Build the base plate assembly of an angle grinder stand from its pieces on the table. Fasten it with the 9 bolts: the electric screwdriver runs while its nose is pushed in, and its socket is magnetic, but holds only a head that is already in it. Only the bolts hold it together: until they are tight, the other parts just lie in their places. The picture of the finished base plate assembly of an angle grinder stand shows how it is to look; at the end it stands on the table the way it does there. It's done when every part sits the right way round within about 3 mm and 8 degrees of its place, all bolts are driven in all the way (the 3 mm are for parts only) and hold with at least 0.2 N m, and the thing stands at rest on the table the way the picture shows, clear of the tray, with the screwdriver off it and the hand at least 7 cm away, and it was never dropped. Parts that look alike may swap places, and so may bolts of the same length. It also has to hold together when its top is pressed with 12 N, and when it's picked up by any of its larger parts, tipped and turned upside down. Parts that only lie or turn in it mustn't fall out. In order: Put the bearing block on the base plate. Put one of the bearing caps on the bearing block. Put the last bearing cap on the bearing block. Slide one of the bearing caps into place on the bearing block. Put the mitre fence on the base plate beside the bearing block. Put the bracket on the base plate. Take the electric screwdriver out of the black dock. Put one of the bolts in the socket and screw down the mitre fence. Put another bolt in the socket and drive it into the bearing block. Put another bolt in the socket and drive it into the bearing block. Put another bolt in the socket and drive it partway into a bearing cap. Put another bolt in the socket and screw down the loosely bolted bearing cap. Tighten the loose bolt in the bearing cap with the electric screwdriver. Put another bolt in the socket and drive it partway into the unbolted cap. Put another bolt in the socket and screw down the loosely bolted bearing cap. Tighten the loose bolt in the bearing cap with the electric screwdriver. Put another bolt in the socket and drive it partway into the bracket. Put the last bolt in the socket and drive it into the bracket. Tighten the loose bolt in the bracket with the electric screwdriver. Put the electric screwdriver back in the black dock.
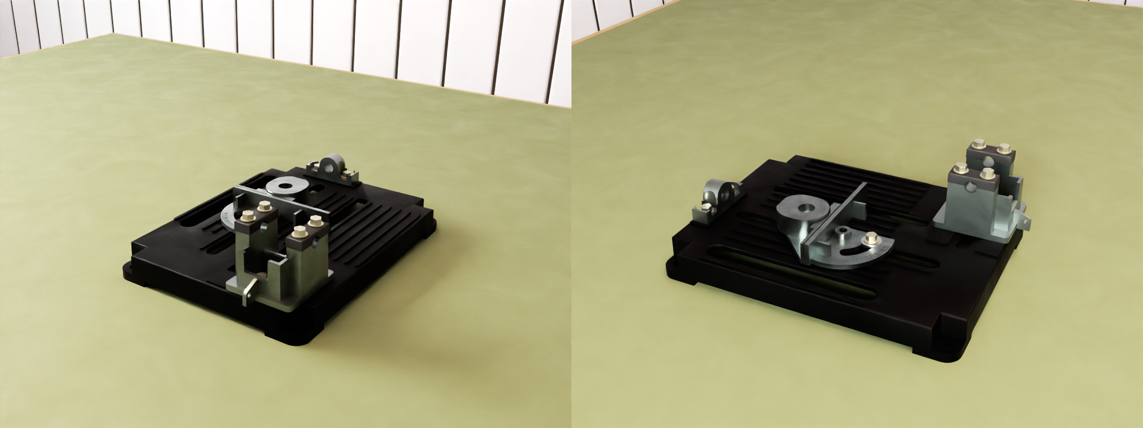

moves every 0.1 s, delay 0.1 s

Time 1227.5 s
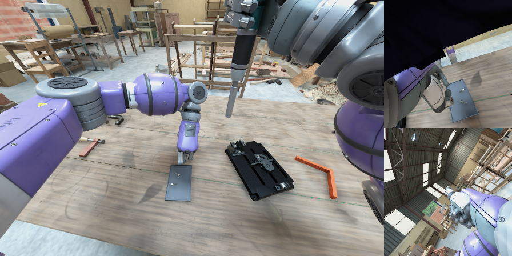C542 R506492315403486518520485597000t554600578i522535561m505532559r488529554e595559268 L490597317479598500495499600002t518466607i519440608m506457574r490459566e440534310 E510542

L498547479500503500500
L498544482e500522497
L498535487500501500500
L498527492
L499517497
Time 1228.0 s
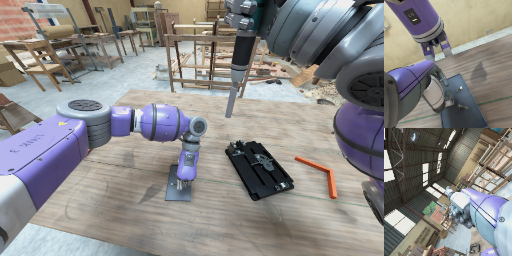C542 R506493311403486518520485597000t554600578i522535561m505532559r488529554e595561264 L488620304479598500500500600002t518466607i519440608m506457574r490459566e440547305 E510542

L500508499
hold
hold
hold
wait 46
L497500500
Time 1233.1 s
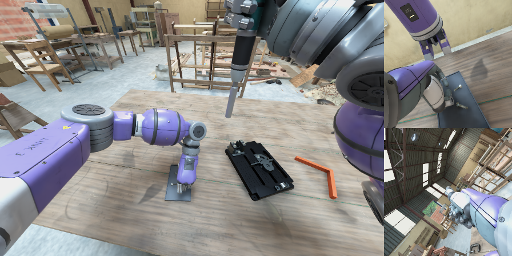C542 R506493311403486518520485597000t554600578i522535561m505532559r488529554e595561264 L488623304479598501500499600002t518466607i519440608m506457574r490459566e440549304 E510542

L491501500
L486502500500499499500
L487504500
L491505501
L496507501
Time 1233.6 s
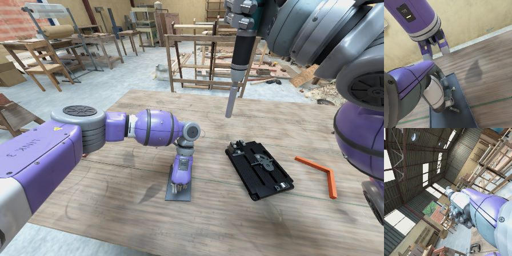C542 R506493311403486518520485597000t554600578i522535561m505532559r488529554e595561264 L483625304480598501499499600002t518466607i519440608m506457574r490459566e436549303 E510542

L499507501e504500500
hold
hold
L500501499
hold
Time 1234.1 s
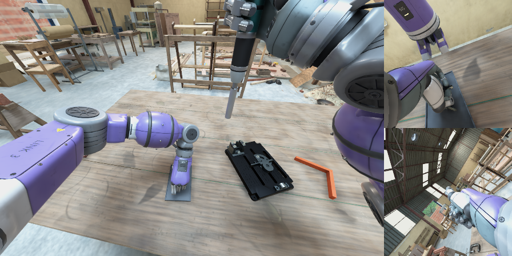C542 R506494311403486518520485597000t554600578i522535561m505532559r488529554e595561264 L483628305480598500499499600002t518466607i519440608m506457574r490459566e436550303 E510542

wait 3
L501501499
L501502499
L501503500
hold
L500502500
hold
